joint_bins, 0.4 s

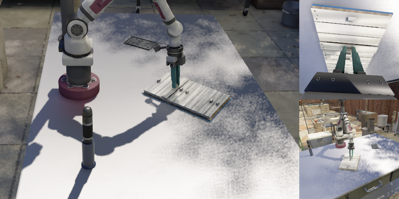R joints 0 39 111 -21 28 46, 408 -23 40, 11 -10 -99, 64 77 -1, 17. Camera 69 -1439 925, 13 82 -56, 99 -12 7

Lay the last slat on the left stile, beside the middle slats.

128 131 128 127 125 131 2
